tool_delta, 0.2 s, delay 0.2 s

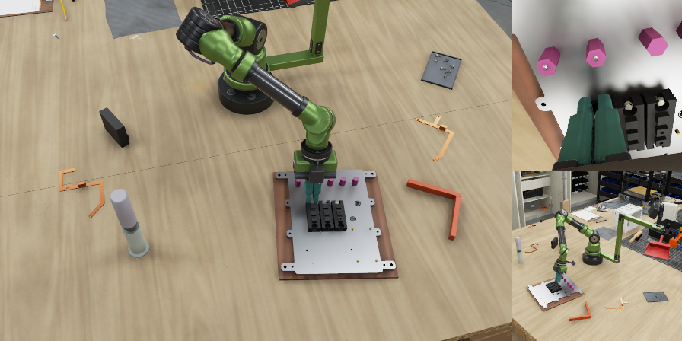R 140 985 676, 1 97 -23, 100 0 2, 7. Camera 1033, 0 79 61, 100 0 0

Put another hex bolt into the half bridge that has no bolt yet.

R500501500500500500515
